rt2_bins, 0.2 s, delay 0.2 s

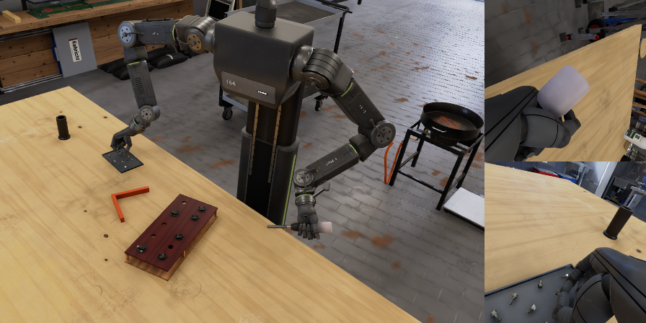R 230 -476 782, 36 12 -93, 32 -95 0, 0, tips 15 32 90, 16 44 91, 5 37 59, -9 34 53, -17 33 48. L 304 350 858, 94 31 12, 2 -42 91, 0, tips 30 -53 87, 17 -30 59, 5 -29 59, -8 -25 55, -18 -24 54. Base. Camera 1280 594 1787, -73 -37 -57, -50 86 8

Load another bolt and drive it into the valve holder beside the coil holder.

0 129 132 129 133 126 132 255 128 129 128 128 128 128 128 128 128 128 128 127 129 128 127 129 127 127 128 128 128 255 128 128 128 128 128 128 128 128 128 128 128 128 128 128 128 128 128 128
